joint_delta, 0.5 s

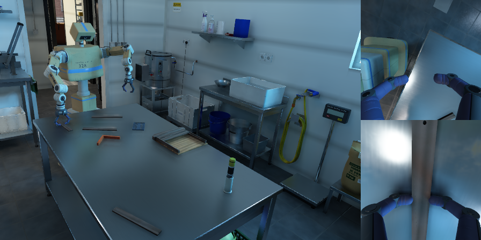R joints 76 45 -113 42 -58 16 15, 418 -531 -4, 1 0 -100, 19 98 0, 27, tips 0 -22 128, 0 21 128. L joints 107 15 -126 86 -59 18 -12, 439 199 133, 0 0 -100, 99 13 0, 44, tips 0 31 130, 0 -30 131. Torso joints 508. Base. Camera 2246 -1689 894, -49 79 -37, 83 55 7

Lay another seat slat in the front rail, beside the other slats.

R513510505520488493501485t500510498i500486495 L501501500502500499501500i500500500 B500500500
